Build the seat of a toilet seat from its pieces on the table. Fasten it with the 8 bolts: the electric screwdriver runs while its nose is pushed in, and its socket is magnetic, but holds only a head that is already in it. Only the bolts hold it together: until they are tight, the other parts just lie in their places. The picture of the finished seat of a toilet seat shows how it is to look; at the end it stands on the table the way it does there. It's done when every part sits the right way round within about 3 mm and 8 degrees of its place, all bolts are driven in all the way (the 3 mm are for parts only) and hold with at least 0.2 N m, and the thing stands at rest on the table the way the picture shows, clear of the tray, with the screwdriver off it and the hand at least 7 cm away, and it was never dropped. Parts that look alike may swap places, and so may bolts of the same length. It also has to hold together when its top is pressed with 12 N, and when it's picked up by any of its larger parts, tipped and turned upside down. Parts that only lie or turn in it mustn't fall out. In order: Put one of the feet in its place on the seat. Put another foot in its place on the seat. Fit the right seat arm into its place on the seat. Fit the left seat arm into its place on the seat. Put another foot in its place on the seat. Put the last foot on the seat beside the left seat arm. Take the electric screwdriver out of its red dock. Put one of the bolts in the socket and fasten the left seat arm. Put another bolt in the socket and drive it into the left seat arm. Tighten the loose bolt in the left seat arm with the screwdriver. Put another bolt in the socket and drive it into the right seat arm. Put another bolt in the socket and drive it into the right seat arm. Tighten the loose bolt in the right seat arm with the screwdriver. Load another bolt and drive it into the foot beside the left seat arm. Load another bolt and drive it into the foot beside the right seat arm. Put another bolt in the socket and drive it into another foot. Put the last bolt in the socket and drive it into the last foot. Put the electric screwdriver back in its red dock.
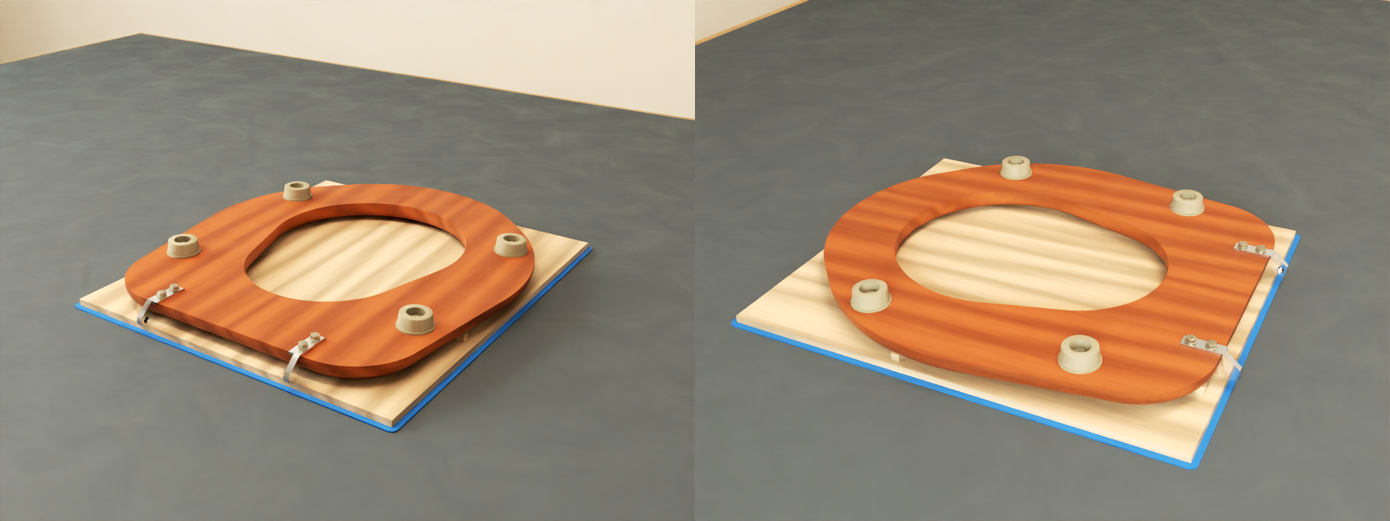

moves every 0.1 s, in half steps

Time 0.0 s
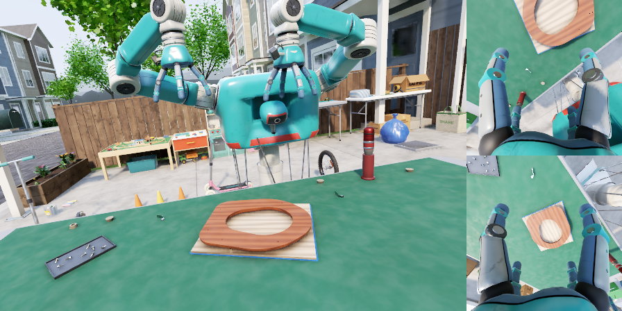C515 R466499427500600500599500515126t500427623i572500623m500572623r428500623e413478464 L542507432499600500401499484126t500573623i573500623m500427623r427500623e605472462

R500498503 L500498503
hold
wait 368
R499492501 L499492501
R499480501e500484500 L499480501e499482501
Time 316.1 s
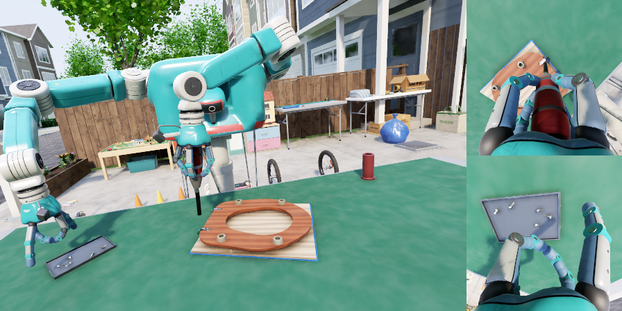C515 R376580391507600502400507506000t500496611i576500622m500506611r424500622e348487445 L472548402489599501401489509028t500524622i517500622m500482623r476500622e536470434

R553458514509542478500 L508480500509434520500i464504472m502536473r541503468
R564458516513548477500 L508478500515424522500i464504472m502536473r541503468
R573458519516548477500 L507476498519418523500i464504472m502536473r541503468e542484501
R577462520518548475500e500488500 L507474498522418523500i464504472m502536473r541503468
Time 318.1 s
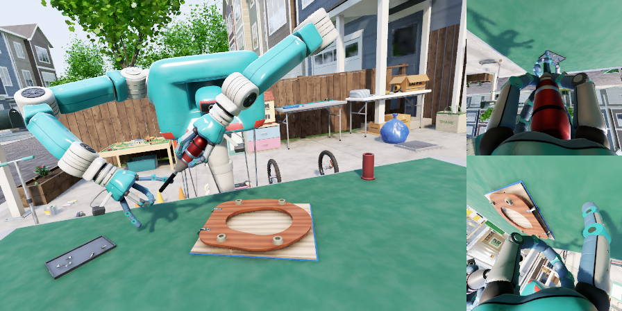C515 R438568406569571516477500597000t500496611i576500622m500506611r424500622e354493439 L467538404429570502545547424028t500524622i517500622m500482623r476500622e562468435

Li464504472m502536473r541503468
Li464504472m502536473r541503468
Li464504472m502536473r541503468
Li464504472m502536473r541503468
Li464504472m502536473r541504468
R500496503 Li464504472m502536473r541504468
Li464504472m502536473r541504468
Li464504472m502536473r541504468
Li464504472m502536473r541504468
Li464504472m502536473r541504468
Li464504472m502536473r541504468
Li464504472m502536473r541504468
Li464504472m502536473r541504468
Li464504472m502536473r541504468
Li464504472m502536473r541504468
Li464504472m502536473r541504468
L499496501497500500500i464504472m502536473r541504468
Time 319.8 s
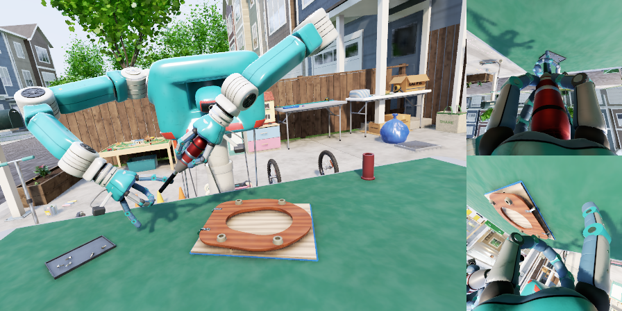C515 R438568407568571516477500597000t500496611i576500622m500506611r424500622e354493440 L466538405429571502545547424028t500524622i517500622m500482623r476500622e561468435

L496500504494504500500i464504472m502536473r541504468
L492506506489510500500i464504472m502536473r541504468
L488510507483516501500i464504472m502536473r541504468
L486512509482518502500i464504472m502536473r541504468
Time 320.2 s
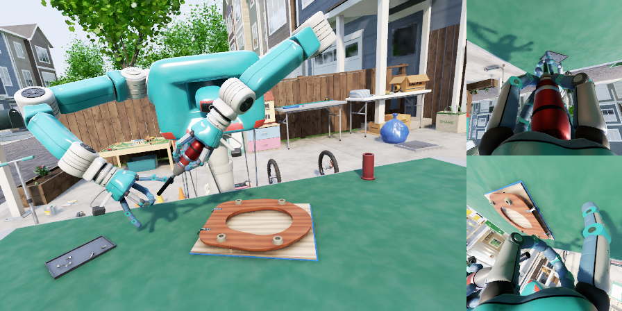C515 R438568407568571516477500597000t500496611i576500622m500506611r424500622e354493440 L464541406429570501537539416028t500524622i517500622m500482623r476500622e560470434

L488510507484514502500i464504472m502536473r541504468
L493506504489508500500i464504472m502536473r541504468
L497500503494504500500i464504472m502536473r541504468
Li464504472m502536473r541504468
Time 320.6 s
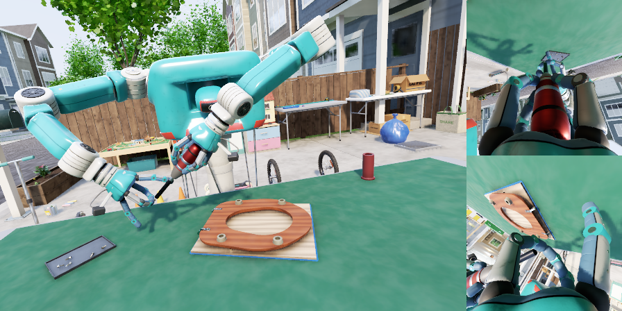C515 R438568407568571516477500597000t500496611i576500622m500506611r424500622e354493440 L463543406428570501532534412028t500524622i518500622m500482623r476500622e559472434

Li464504472m502536473r541504468
L500494503i464504472m502536473r541504468
Li464504472m502536473r541504468
Li464504472m502536473r541504468
Li464504472m502536473r541504468
Li464504472m502536473r541504468
Li464504473m502536473r541504468
Li464504473m502536473r541504468
Li464504472m502536473r541504468
Li464504472m502536473r541504468
Li464504472m502536473r541504468
L499496501i464504473m502536473r541504468
L497498503i464504473m502536473r541504468
L496500504i464504472m502536473r541504468
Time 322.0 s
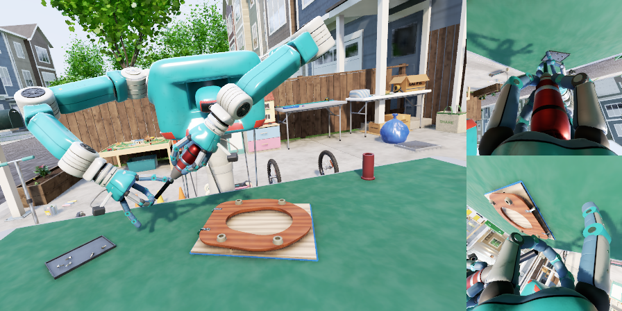C515 R438568407568571516477500597000t500496611i576500622m500506611r424500622e354493440 L462543406428570501532534412028t500524622i518500622m500482623r476500622e559473434

L496500504i464504472m502536473r541504468
L496500502i464504472m502536473r541504468
L496498502i464504473m502536473r541504468
L496498504i464504473m502536473r541504468
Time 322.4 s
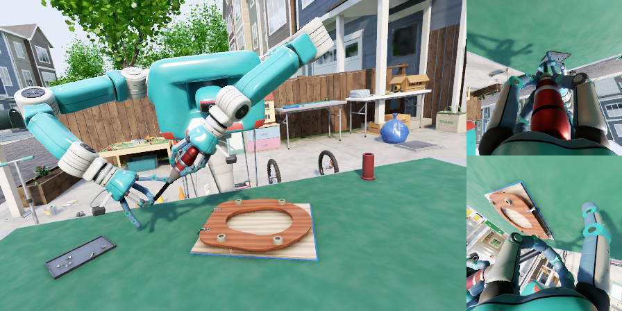C515 R438568407568571516477500597000t500496611i576500622m500506611r424500622e354493440 L461545407428570501532534412028t500524622i518500622m500482623r476500622e558473434

L496498504i464504473m502536473r541504468
L496498504i464504472m502536473r541504468
L496498502i464504472m502536473r541504468
L496498502i464504473m502536473r541504468
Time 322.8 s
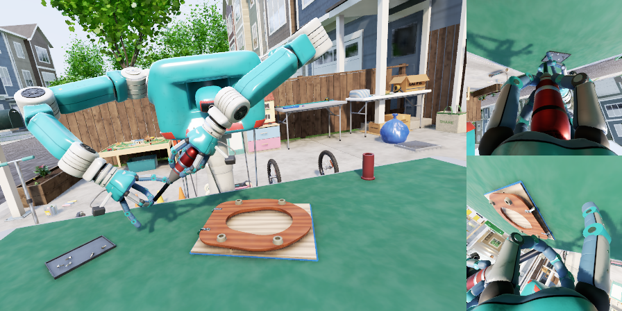C515 R438568407568571516477500597000t500496611i576500622m500506611r424500622e354493440 L461545407429570501533534412028t500524622i517500622m500482623r476500622e557474434

L497498503i464504473m502536473r541504468
Li464504473m502536473r541504468
Li464504473m502536473r541504468
R501494501 Li464504473m502536473r541504468
Li464504473m502536473r541504468
Li464504473m502536473r541504468
Li464504473m502536473r541504468
Rm500491493 Li464504473m502536473r541504468
Li464504473m502536473r541504468
Li464504473m502536473r541504468
Li464504473m502536473r541504468
Li464504473m502536473r541504468
Li464504473m502536473r541504468
Li464504473m502536473r541504468
Li464504473m502536473r541504468
Li464504473m502536473r541504468
Li464504473m502536473r541504468
Li464504473m502536473r541504468
Li464504473m502536473r541504468
Li464504473m502536473r541504468
Li464504473m502536473r541504468
Li464504473m502536473r541504468
Li464504473m502536473r541504468
Li464504473m502536473r541504468
Li464504473m502536473r541504468
Li464504473m502536473r541504468
Rt500503497m500493494 Li464504473m502536473r541504468
Rt500501499m500497498 Li464504473m502536473r541504468
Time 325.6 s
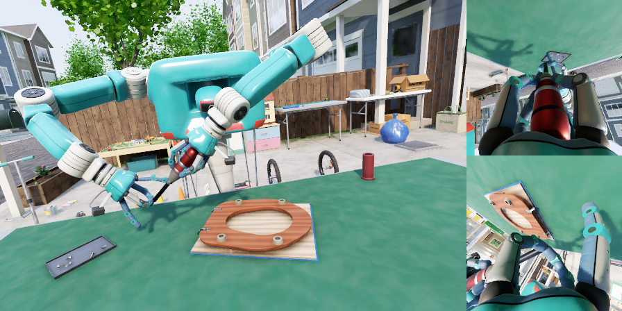C515 R438568407568571516477500597000t500495611i576500622m500506611r424500622e354493440 L460545407429570501533534412028t500524622i518500622m500482623r476500622e557474434

Rt500499500m500501500 Li464504473m502536473r541504468
Rt500498500m500502500 Li464504473m502536473r541504468
Rt500497500m500504500 Li464504473m502536473r541504468
Rt500496501 Li464504473m502536473r541504468
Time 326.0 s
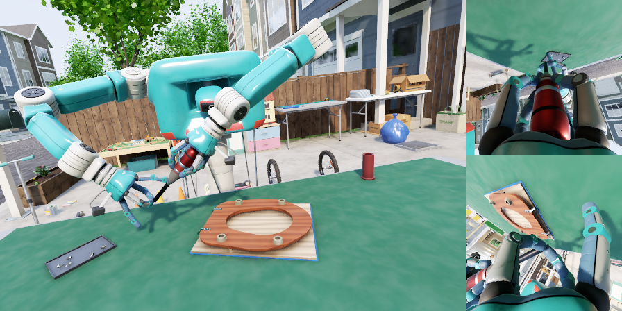C515 R438568406568571516477500597002t500493610i576500622m500509611r424500622e354493440 L460545407429570501533534412028t500524622i518500622m500482623r476500622e557474434

Rm500503500 Li464504473m502536473r541504468
Rt500497500 Li464504473m502536473r541504468
Rt500497500i501500499m500502500r499500499 Li464504473m502536473r541504468
R496494502t500496500i511500494m500503500r490500495 L503492500i464504473m502536473r541504468
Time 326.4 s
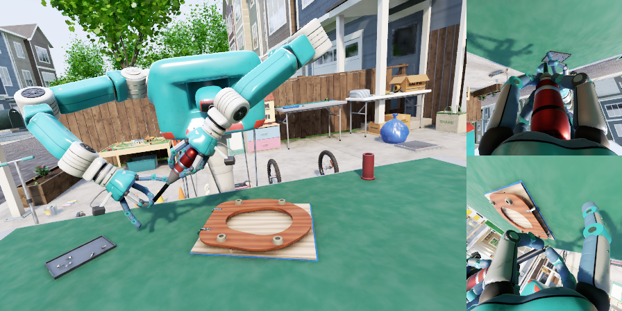C515 R438568406569571516477500597009t500489611i576500622m500512611r424500621e354493440 L460546407429570501532534412028t500524622i518500622m500482623r476500622e557474433

R489492500i513500492m500503500r486500492 L508488497i464504473m502536473r541504468
R479486499499500501500t500497500i514500492 L517482497496504499500i464504473m502536473r541504468
R469480498497498503500t500498500i511500493r489500493 L523476496493508496500i464504473m502536473r541504468
R456476494495496509500i508500494r492500494 L525472496483518492500i464504473m502536473r541504468
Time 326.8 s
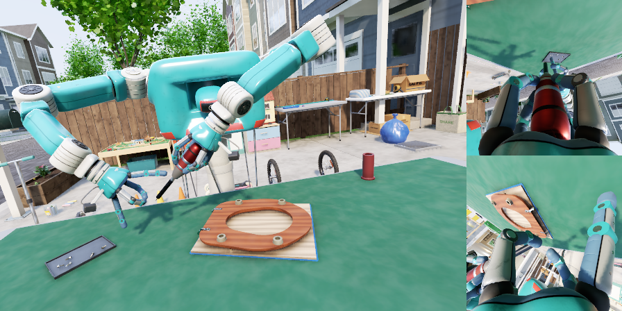C515 R433565406567573515477501597015t500486611i592500612m500514611r409500613e352491441 L464542405430571501529529409028t500524622i518500622m500482623r476500622e559472434

R445480492493494513500i505500496r494500495 L527474501473532488500i464504473m502536473r541504468
R439486486489492517500r496500497 L527480512461546483500i464504473m502536473r541504468
R437490482488490522500t500501500i503500497m500499500 L526486522453558480500i464504473m502536473r541504468
R436496478487490523500t500502499i501500499m500497498r499500500 L519492532453566477500i464504473m502536473r541504468
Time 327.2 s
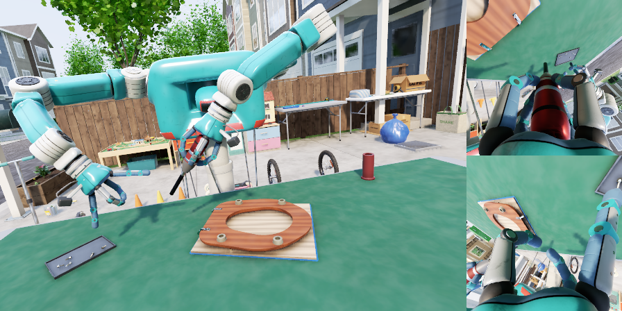C515 R419563402555583513470505595014t500486611i595500610m500514611r404500609e349485444 L470540409441581502493497400028t500524622i518500622m500482623r476500622e561465435

R434500477485488525500t500504497i498500501m500494496r504500503 L515496536454568476500i464504473m502536473r541504468
R436506475488488524500t500505497i496500504m500492495r506500505 L514500538455570477500i464504473m502536473r541504468
R438512472488488524500i494500505m500495497r507500506 L513502539458574477500i464504473m502536473r541504468
R441518472489488526500i495500504m500496498r505500504 L511506541464576477500i464504473m502536473r541504468
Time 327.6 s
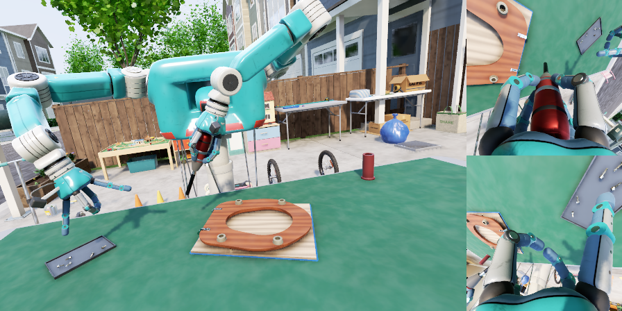C515 R404566396538592509460507591003t500491608i590500614m500507607r412500615e349482444 L474542417457590501440473424028t500524622i517500622m500482623r476500622e557459436

R441520472489486526500t500498503i506500495m500504504r493500494 L510508539468576476500i464504473m502536473r541504468
R442526471489486526500t500497503i505500496r495500496 L507512537471578475500i464504473m502536473r541504468
R447532472489486526500i507500494r492500493 L507514537475578477500t500470480i464504472m502536473r541504468
R451538476489486526500t500499501m500502502r497500497 L507518537481580477500i464504472m502536473r541504468
